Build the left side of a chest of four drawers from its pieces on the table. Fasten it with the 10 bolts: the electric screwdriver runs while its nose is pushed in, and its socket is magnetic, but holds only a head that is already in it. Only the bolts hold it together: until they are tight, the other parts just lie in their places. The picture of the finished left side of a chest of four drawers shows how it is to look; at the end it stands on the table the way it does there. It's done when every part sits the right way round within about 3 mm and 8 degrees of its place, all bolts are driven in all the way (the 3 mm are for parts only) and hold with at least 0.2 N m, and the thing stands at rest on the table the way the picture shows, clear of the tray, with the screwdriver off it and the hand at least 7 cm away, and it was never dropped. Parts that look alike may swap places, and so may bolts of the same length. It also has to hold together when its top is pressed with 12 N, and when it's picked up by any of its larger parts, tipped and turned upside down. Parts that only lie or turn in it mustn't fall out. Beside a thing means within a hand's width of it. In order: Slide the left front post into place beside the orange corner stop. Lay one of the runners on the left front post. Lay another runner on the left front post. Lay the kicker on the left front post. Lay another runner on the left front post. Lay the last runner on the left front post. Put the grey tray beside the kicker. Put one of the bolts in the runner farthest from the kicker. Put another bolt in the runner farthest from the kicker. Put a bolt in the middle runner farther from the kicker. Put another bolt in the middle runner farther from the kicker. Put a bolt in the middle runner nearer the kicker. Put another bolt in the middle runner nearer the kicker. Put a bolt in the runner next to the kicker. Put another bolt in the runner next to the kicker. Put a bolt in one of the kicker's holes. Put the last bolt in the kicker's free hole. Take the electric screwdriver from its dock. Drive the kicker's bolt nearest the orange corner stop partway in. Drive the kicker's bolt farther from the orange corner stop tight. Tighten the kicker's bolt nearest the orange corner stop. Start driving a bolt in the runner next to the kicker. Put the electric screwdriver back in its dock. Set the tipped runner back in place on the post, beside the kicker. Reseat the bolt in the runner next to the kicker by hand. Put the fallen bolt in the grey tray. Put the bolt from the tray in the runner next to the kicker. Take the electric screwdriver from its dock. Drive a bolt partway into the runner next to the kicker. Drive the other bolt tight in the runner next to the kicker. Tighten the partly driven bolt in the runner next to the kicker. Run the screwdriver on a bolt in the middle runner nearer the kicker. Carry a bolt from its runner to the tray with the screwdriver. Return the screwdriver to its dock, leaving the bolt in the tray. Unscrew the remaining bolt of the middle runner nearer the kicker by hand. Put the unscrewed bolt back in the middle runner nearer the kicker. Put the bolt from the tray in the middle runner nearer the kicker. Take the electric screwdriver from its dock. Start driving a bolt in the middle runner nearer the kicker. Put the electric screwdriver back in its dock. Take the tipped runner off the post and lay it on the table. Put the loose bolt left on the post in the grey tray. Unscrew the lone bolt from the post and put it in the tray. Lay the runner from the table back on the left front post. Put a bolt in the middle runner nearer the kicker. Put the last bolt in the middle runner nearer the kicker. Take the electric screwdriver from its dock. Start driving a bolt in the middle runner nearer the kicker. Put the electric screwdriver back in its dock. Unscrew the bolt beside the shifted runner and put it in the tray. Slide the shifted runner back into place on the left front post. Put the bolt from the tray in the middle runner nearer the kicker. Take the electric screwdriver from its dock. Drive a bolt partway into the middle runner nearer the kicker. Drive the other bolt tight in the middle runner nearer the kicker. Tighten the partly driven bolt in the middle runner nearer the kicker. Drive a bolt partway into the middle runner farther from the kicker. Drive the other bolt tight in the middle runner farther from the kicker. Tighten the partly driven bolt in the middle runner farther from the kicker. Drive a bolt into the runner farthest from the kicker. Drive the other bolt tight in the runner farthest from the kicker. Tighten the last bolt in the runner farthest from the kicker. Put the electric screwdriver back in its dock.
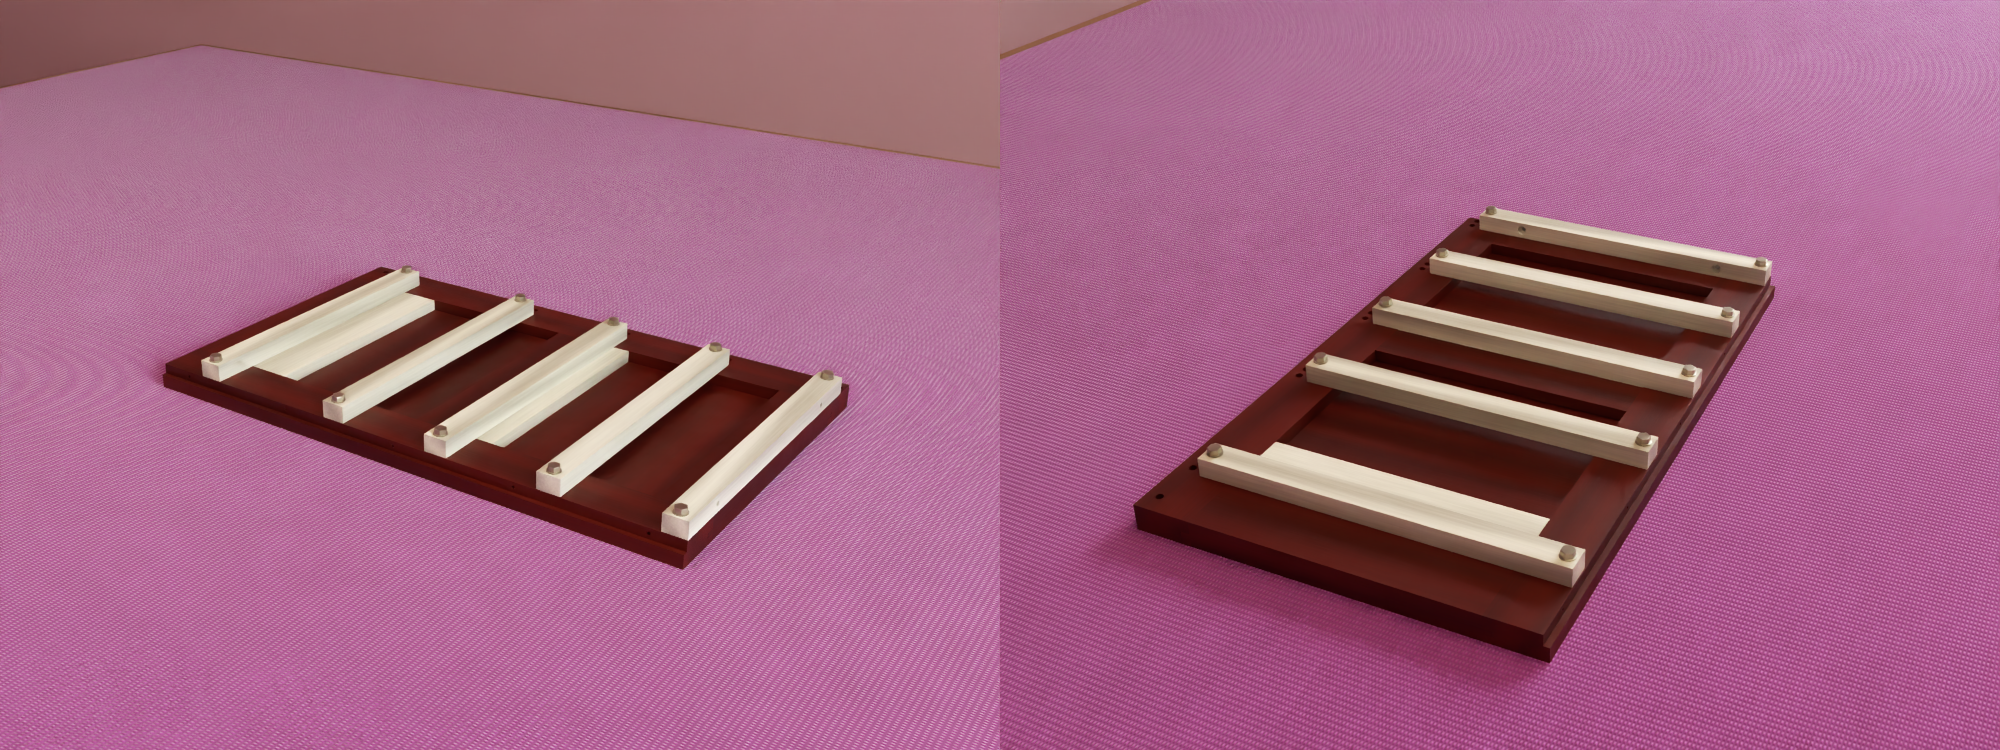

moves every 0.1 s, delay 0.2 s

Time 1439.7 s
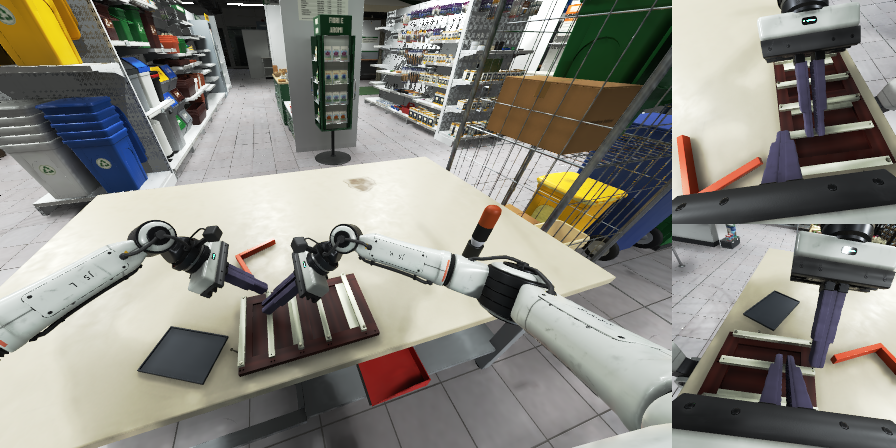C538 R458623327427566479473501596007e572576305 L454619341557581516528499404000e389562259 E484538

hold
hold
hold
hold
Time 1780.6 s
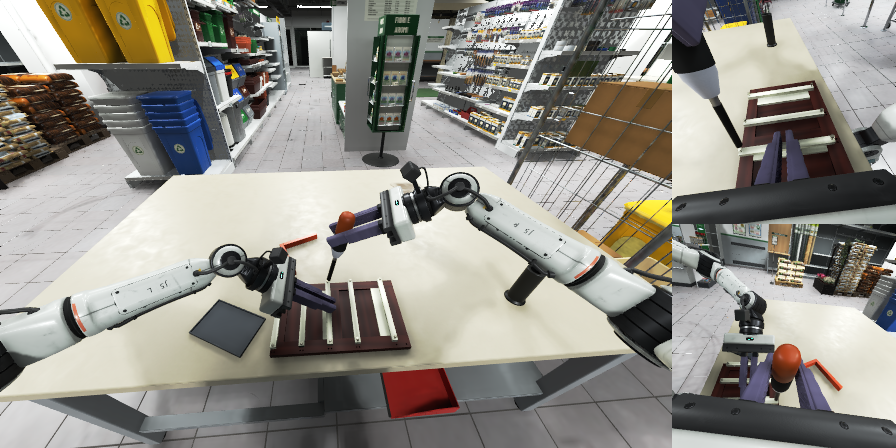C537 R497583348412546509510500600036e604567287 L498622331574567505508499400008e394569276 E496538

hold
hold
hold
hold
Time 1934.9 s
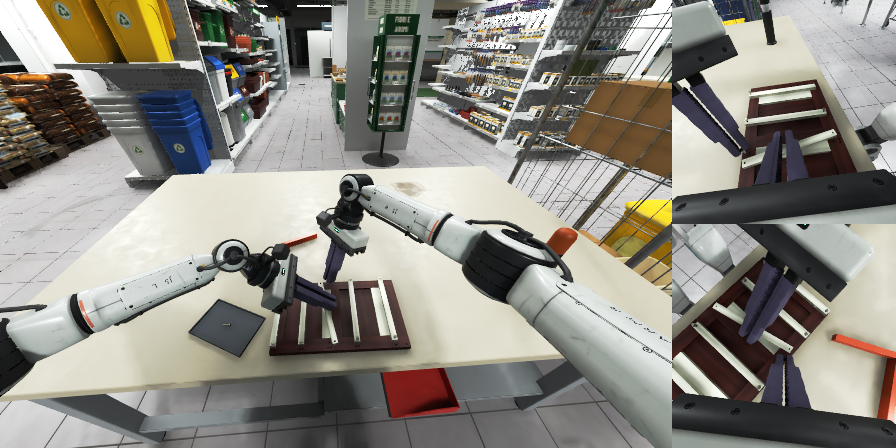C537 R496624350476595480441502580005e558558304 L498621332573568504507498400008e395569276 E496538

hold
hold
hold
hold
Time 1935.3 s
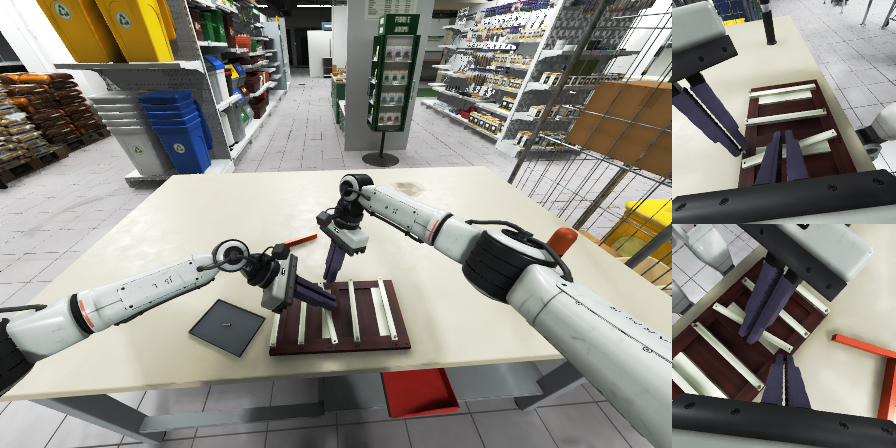C537 R496624350476595480441502580005e558558304 L498621332573568504507498400008e395569276 E496538

hold
hold
hold
hold
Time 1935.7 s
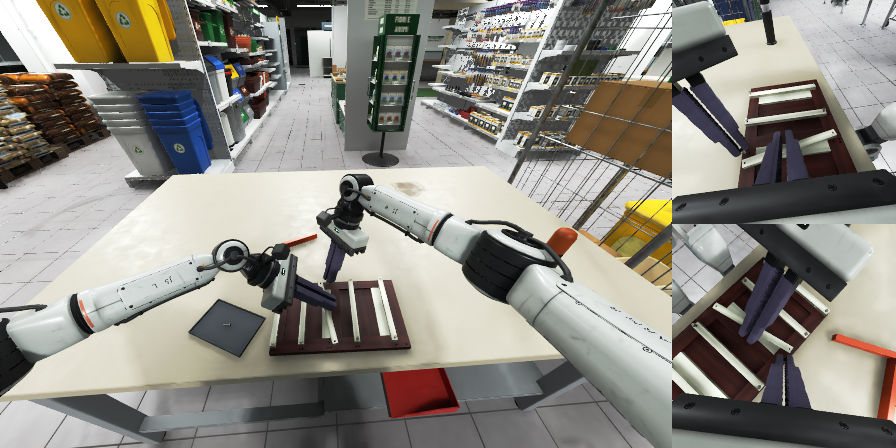C537 R496624350476595480441502580005e558558304 L498621332573568504507498400008e395569276 E496538

hold
hold
hold
hold
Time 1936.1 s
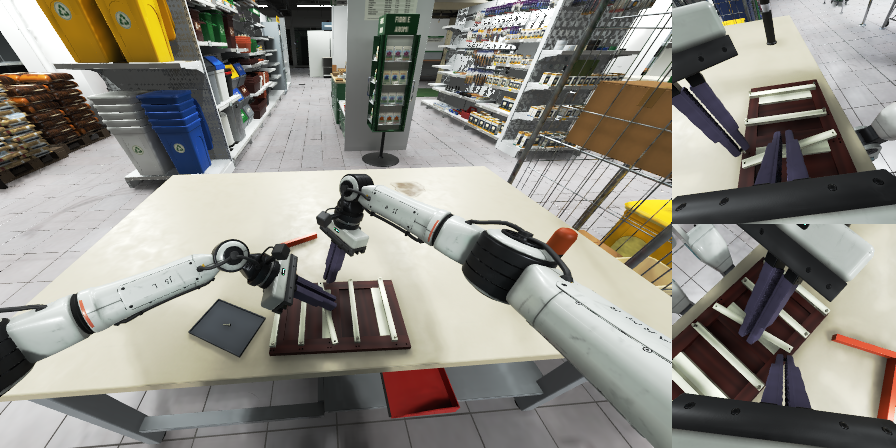C537 R496624350476595480441502580005e558558304 L498621332573568504507498400008e395569276 E496538

hold
hold
hold
hold
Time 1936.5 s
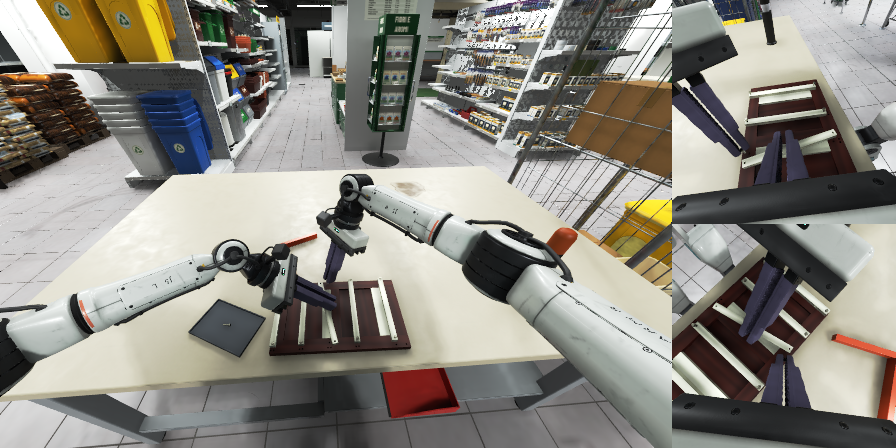C537 R496624350476595480441502580005e558558304 L498621332573568504507498400008e395569276 E496538

hold
hold
hold
hold
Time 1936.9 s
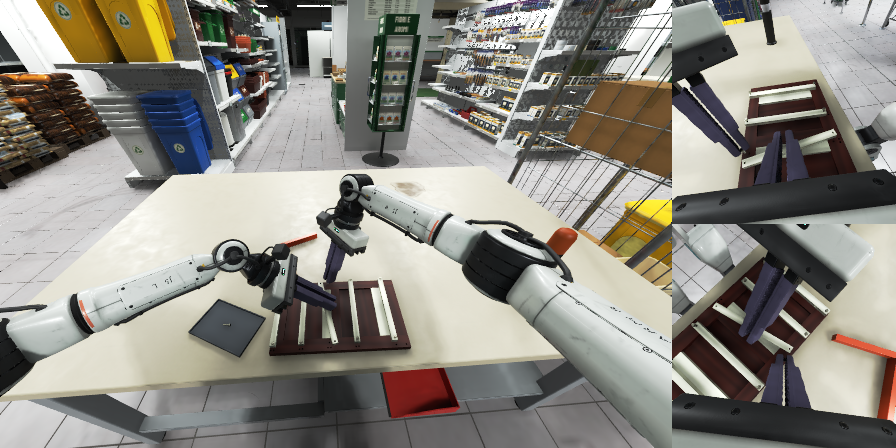C537 R496624350476595480441502580005e558558304 L498621332573568504507498400008e395569276 E496538

hold
hold
hold
hold
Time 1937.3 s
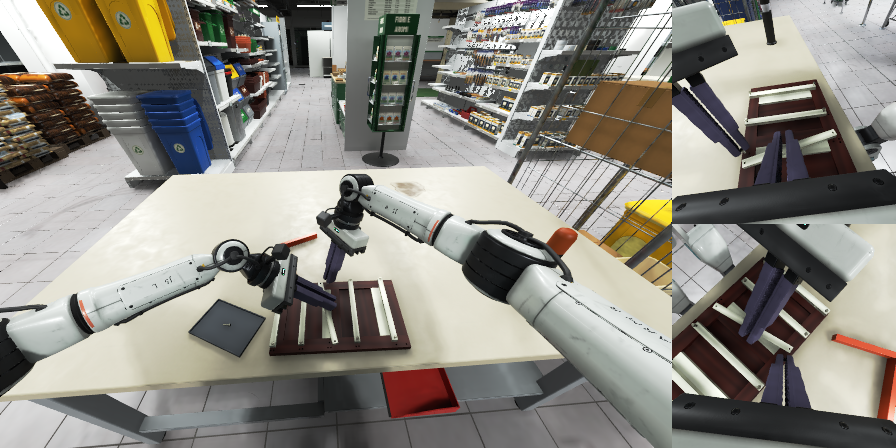C537 R496624350476595480441502580005e558558304 L498621332573568504507498400008e395569276 E496538

hold
hold
hold
hold
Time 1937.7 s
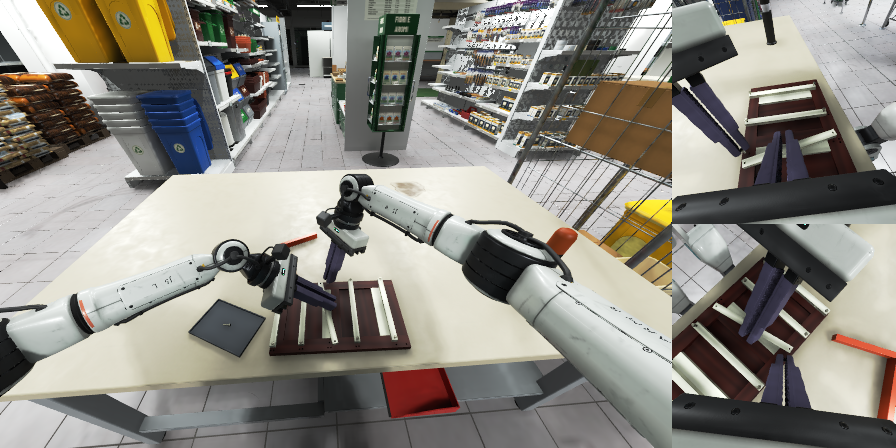C537 R496624350476595480441502580005e558558304 L498621332573568504507498400008e395569276 E496538

hold
hold
hold
hold
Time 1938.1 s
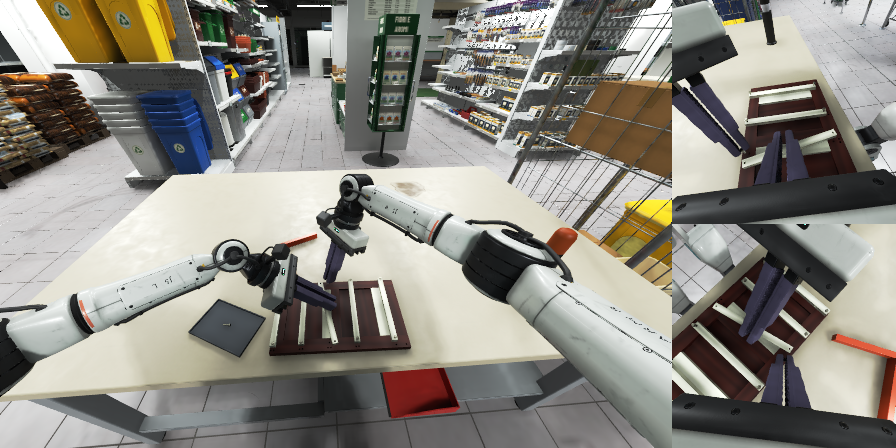C537 R496624350476595480441502580005e558558304 L498621332573568504507498400008e395569276 E496538

hold
hold
hold
hold
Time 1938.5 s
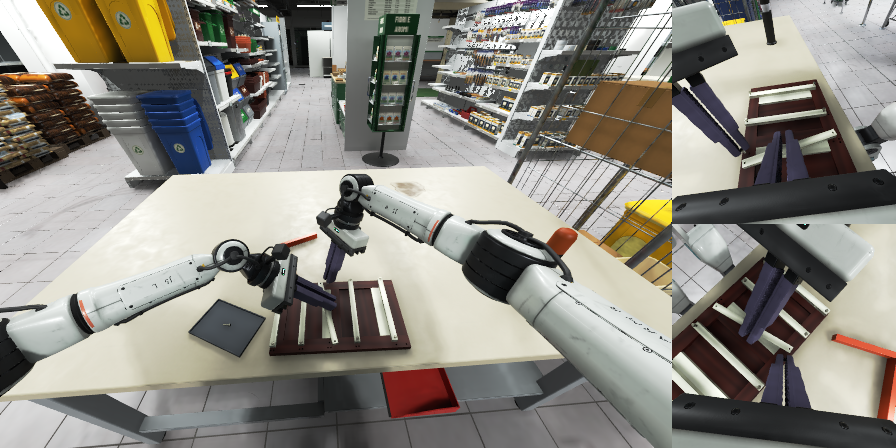C537 R496624350476595480441502580005e558558304 L498621332573568504507498400008e395569276 E496538

hold
hold
hold
hold
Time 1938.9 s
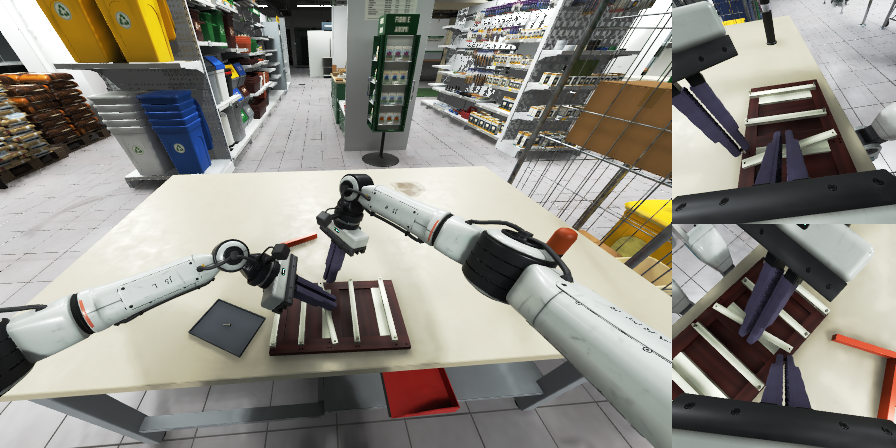C537 R496624350476595480441502580005e558558304 L498621332573568504507498400008e395569276 E496538

hold
hold
hold
hold
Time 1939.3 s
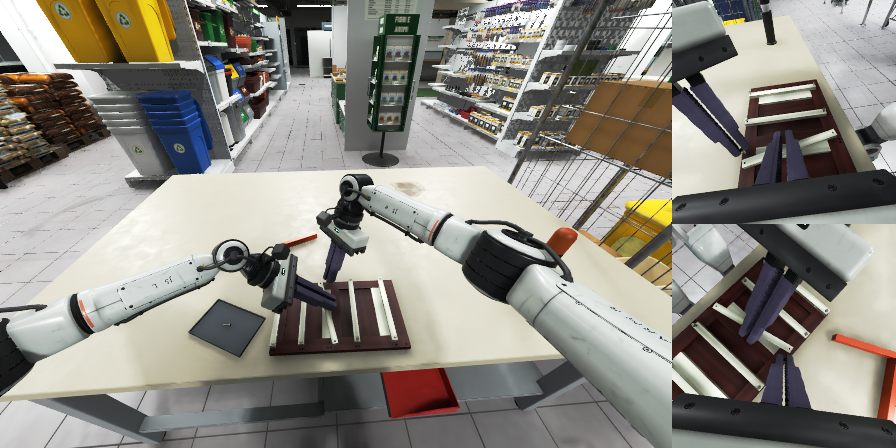C537 R496624350476595480441502580005e558558304 L498621332573568504507498400008e395569276 E496538

hold
hold
hold
hold
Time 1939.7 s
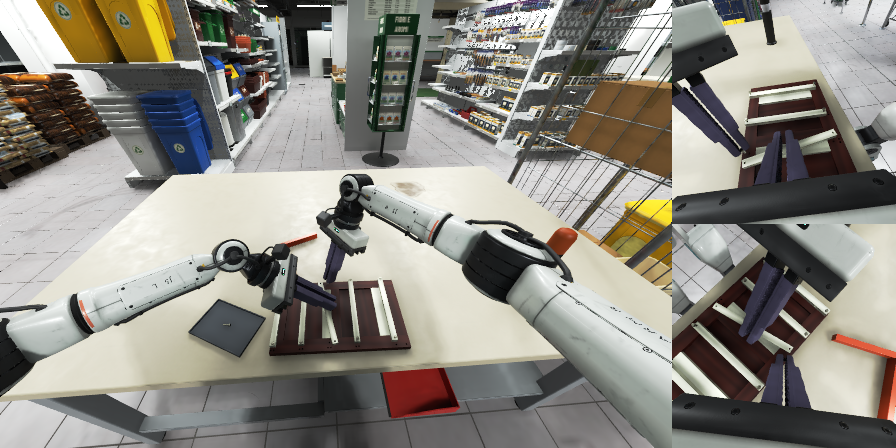C537 R496624350476595480441502580005e558558304 L498621332573568504507498400008e395569276 E496538

hold
hold
hold
hold
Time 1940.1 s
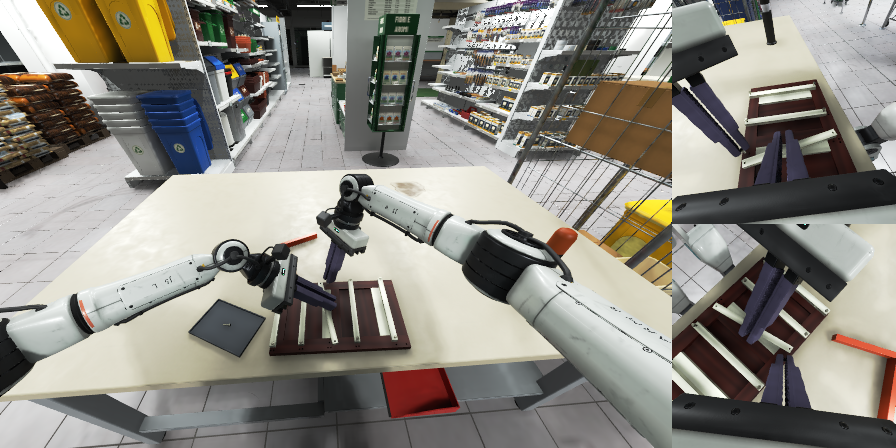C537 R496624350476595480441502580005e558558304 L498621332573568504507498400008e395569276 E496538

hold
hold
hold
hold
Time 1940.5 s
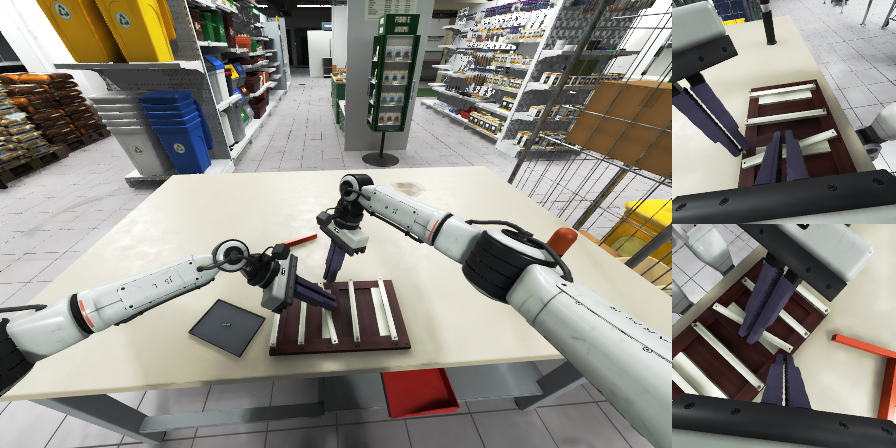C537 R496624350476595480441502580005e558558304 L498621332573568504507498400008e395569276 E496538

hold
hold
hold
hold
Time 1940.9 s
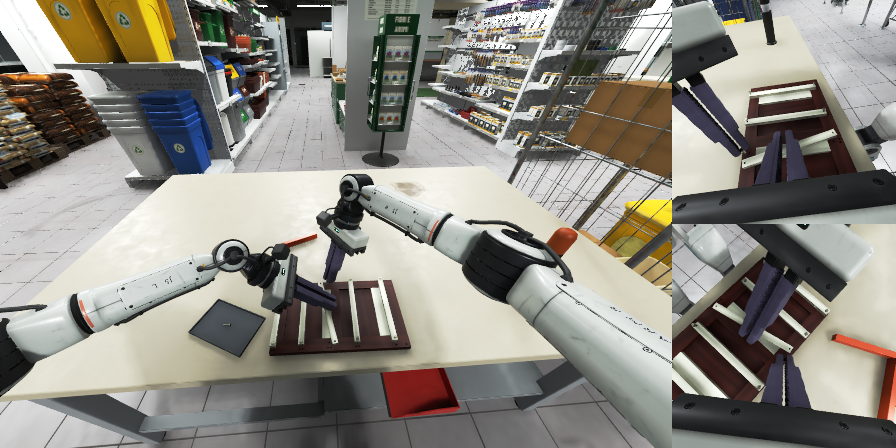C537 R496624350476595480441502580005e558558304 L498621332573568504507498400008e395569276 E496538

hold
hold
hold
hold
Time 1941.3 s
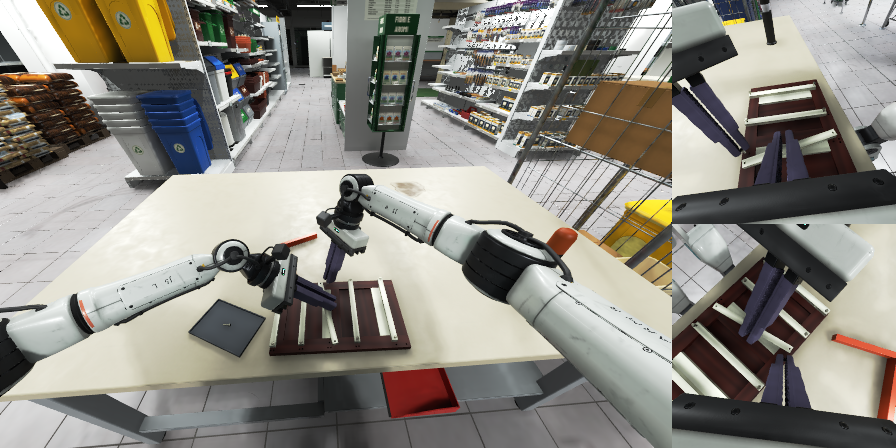C537 R496624350476595480441502580005e558558304 L498621332573568504507498400008e395569276 E496538

hold
hold
hold
hold
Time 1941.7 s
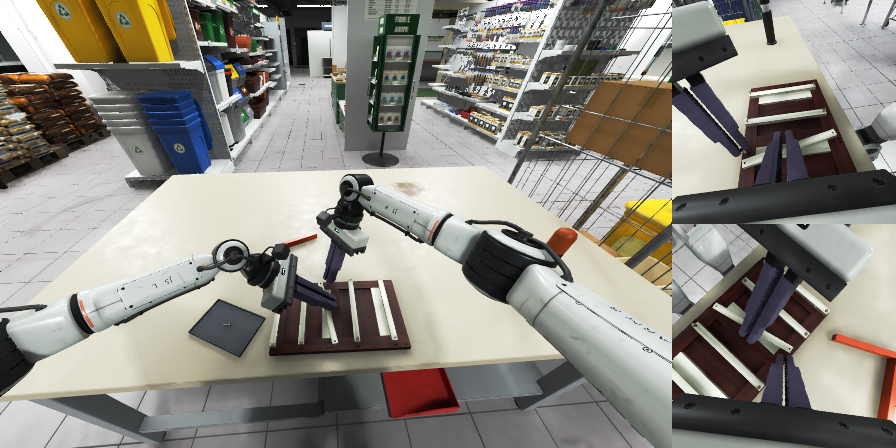C537 R496624350476595480441502580005e558558304 L498621332573568504507498400008e395569276 E496538

hold
hold
hold
hold
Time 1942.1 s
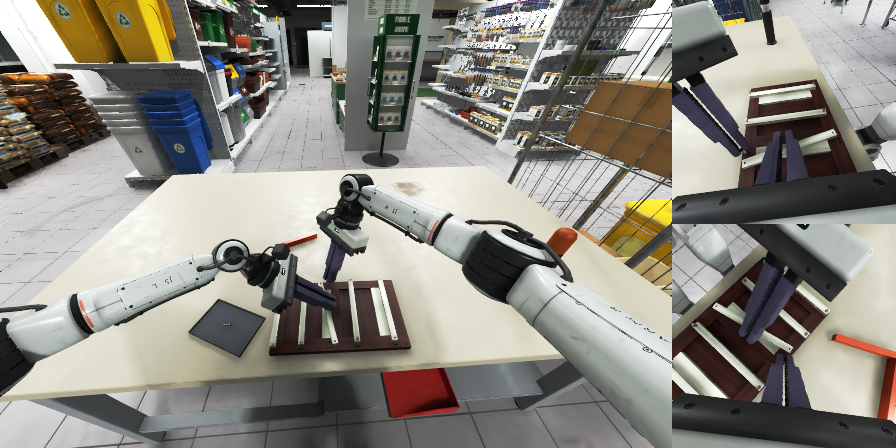C537 R496624350476595480441502580005e558558304 L498621332573568504507498400008e395569276 E496538

hold
hold
hold
R500500500500500500514 L500499500
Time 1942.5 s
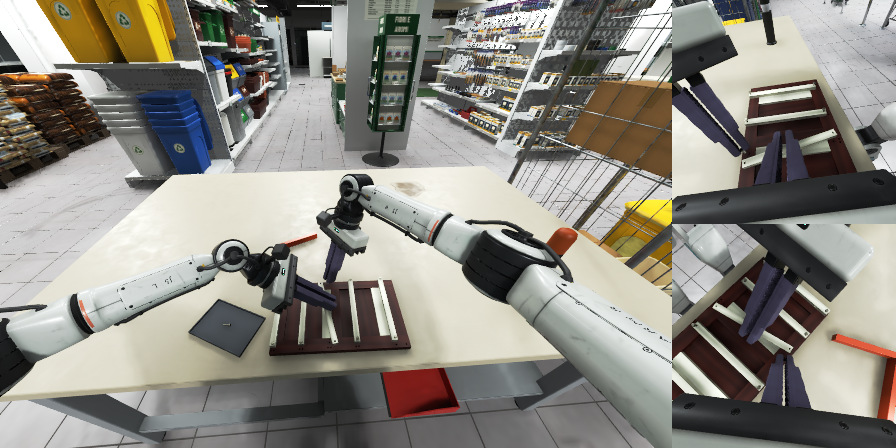C537 R496624350476595480441502580005e558558304 L498621332573568504507498400008e395569276 E496538

R500500500500500500506 L500497500
L498496500
L496497499
L495499499
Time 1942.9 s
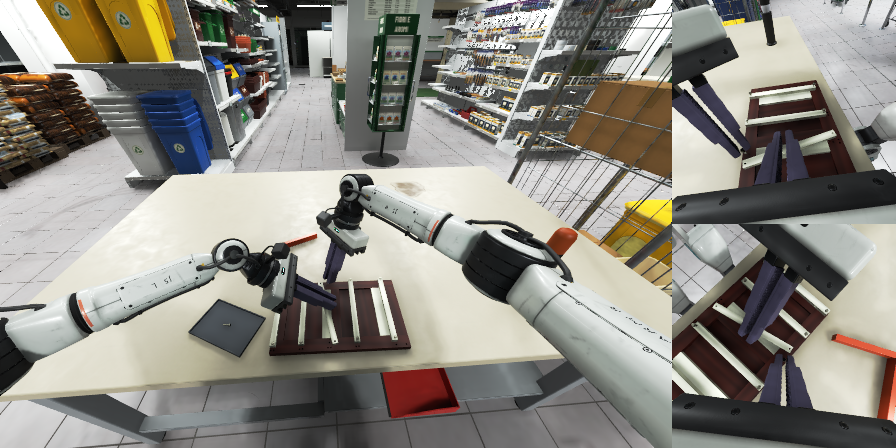C537 R496624350476595480441502580018e558558304 L498621332573568504507498400008e395569277 E496538

L496500499
R500500500500502502500 L497502499
R500500500499507505500 L498503499
R501501500497510507500
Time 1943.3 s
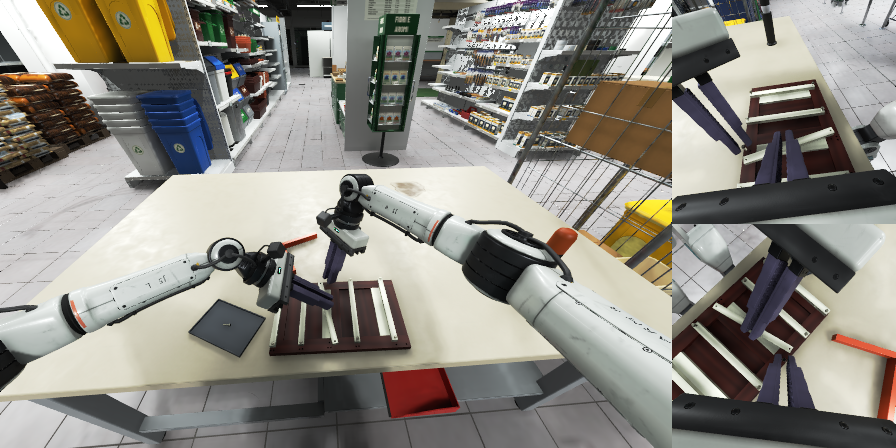C537 R496624350475595480441502581011e558558304 L496620332573568504507498400008e394568276 E496538

R500502500496510508500 L500502500
R499502500496510508500 L500503500
R500501500496510508500 L500503500
R500501500495510508500 L500504500
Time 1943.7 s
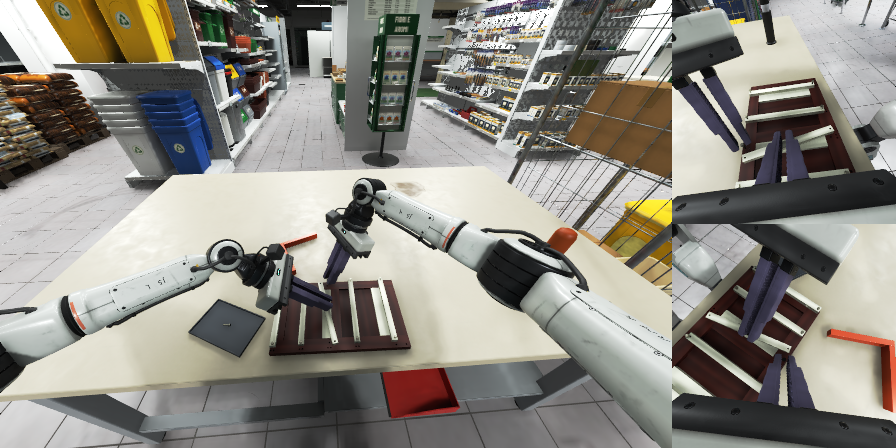C537 R496625350463591480453500588011e565561303 L496621332574568504507498400008e394569275 E496538

R500501500495510508500
R500502500496508506500 L499505499
L499505499
R499502500
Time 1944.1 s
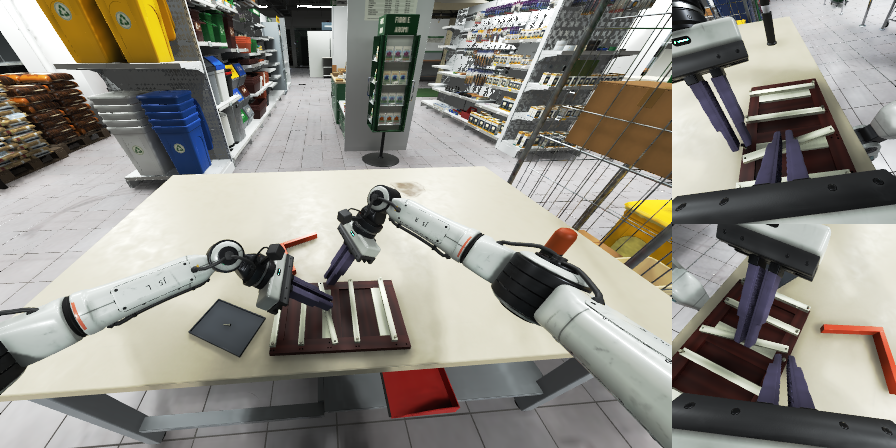C537 R496625350450584481466501594011e571566301 L496621332574567504507499400008e394569275 E496538

hold
hold
R500501500
R500501500500500500489
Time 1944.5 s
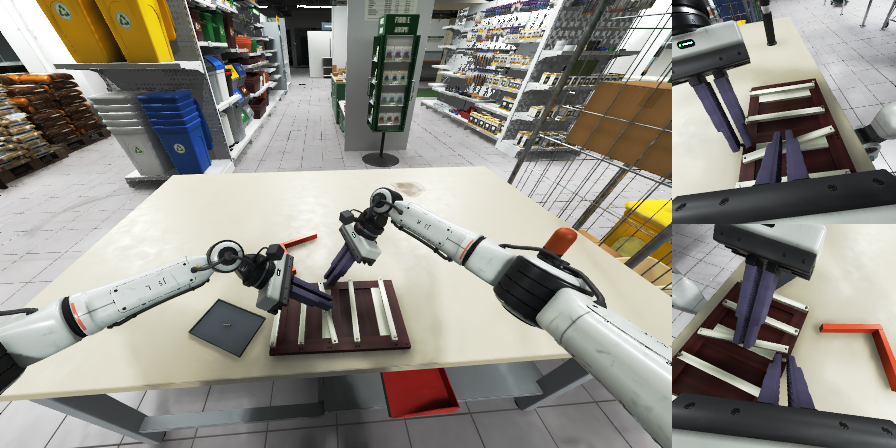C537 R495626350448584481468502595011e572567301 L496621332574567504507499400008e394569275 E496538

hold
hold
hold
hold
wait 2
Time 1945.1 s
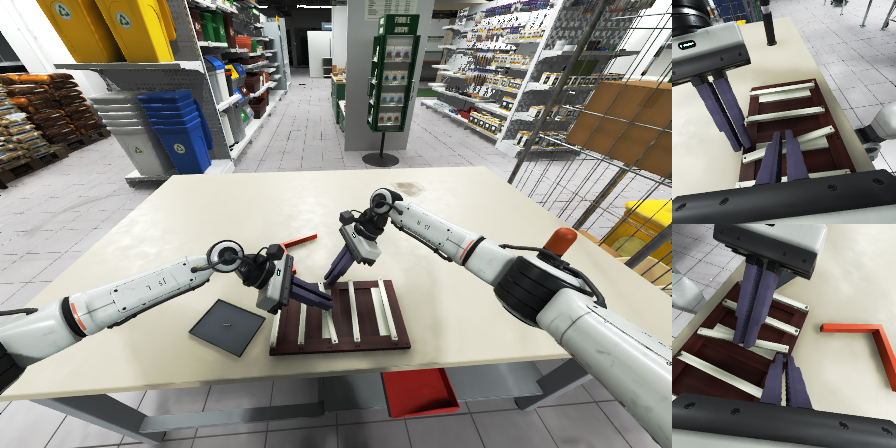C537 R495626350448584481468502595006e572567300 L496621332574567504507499400008e394569275 E496538

hold
hold
hold
hold
